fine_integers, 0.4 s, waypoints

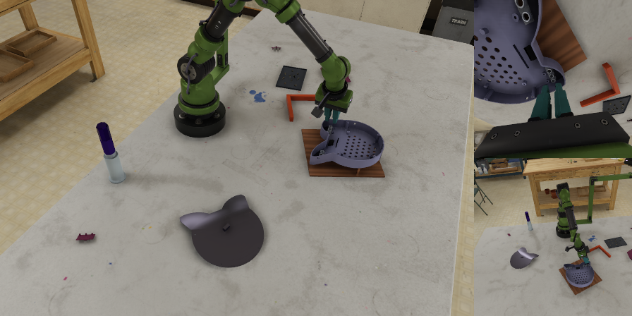R 403 121 81, 4 34 -94, -100 4 -3, 13. Camera 542 -841 811, -31 64 -70, 90 44 1
40333,12134,8091,-19846,20571,3190,1296

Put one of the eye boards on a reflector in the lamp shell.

40512,12224,8891,-20544,21505,2198,2396
